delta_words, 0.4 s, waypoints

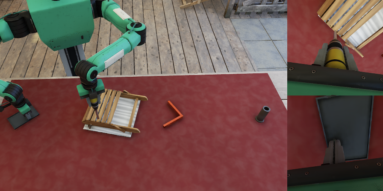R -640 1121 768, 0 100 0, -71 0 70, 2. L -226 895 695, 0 100 0, 92 0 39, 34. Base. Camera 1136, 1 77 64, 100 -1 0

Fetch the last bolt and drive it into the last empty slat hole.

R right 6 up 22 away 2 tipaway 1 ccw 4 tipright 2 close 2 L up 1 close 33 B500500500
